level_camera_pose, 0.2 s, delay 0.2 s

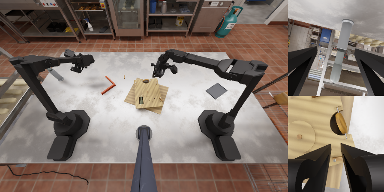R 72 533 478, -34 94 5, 16 1 99, 14. L -556 528 569, -91 40 7, 0 18 -98, 56. Head 0 60. Camera 1412, 0 87 50, 100 0 0
R518633370466594505516501599014 L361632392409540507500518402056 E500500

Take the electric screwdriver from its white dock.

R518633369 L343626388402522501500503400056
